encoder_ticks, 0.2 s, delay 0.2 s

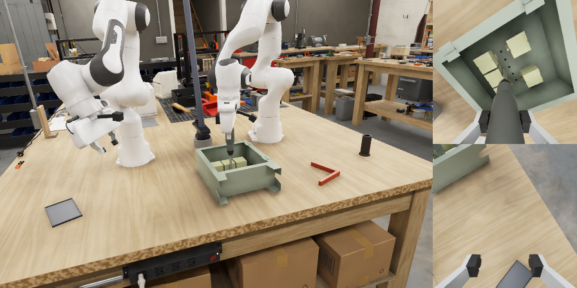R joints -44 -18 27 150 46 49 -109, 479 -429 250, 22 37 -90, 86 -50 0, 62. L joints 55 0 -9 142 1 38 -71, 387 21 191, 0 -1 -100, 90 -44 0, 37. Camera 1413 -332 582, -89 26 -37, 30 95 -5
1551,1846,2358,3760,2569,2608,807,62,2671,2046,1949,3668,2056,2475,1244,37

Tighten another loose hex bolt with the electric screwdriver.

1551,1846,2358,3760,2569,2608,808,62,2678,2084,1963,3602,2064,2503,1260,27
